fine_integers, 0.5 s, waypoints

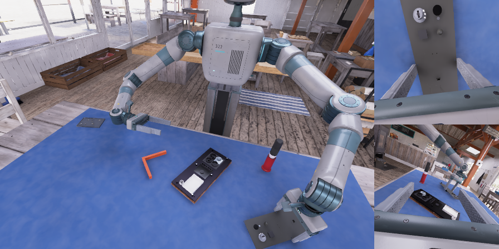R 495 -229 183, 0 100 -1, 97 0 26, 115. L 703 366 21, -13 -1 -99, -84 -53 11, 101. Base. Camera 1121 57 726, -77 -20 -61, -29 96 4
49548,-22852,18340,-10832,-14021,-13949,11547,70319,36577,2136,26835,-14922,-1675,10059,0,0,0

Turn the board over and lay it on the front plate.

49727,-14065,18317,-10742,-14041,-13876,11547,69827,35325,10203,26149,-15076,-1058,9054,7,-1,4
